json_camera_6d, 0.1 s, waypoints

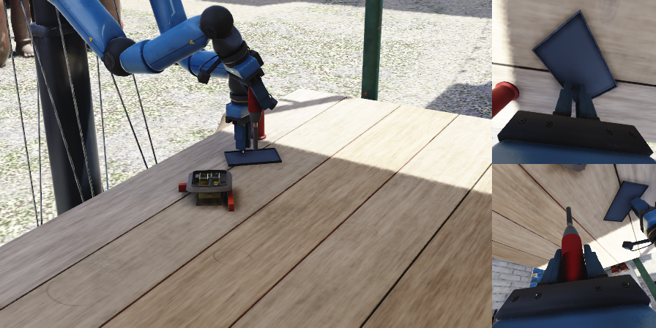R 36 -151 1627, 45 71 54, -45 -34 82, 38. L -8 -56 1928, 1 92 40, -58 33 -74, 14. Base. Camera 740, -2 -92 -39
{"right": {"position": [0.036, -0.151, 1.627], "rotation": [-0.769, 0.617, -0.166, -0.451, -0.341, 0.825], "gripper": 0.038}, "left": {"position": [-0.008, -0.056, 1.928], "rotation": [0.815, 0.222, -0.535, -0.579, 0.335, -0.744], "gripper": 0.014}, "base": [0.000, 0.000, 0.000]}

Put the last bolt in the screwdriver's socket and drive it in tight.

{"right": {"position": [0.036, -0.152, 1.626], "rotation": [-0.769, 0.617, -0.166, -0.451, -0.341, 0.825], "gripper": 0.028}, "left": {"position": [-0.002, -0.044, 1.930], "rotation": [0.819, 0.211, -0.534, -0.574, 0.335, -0.747], "gripper": 0.014}, "base": [0.000, 0.000, 0.000]}
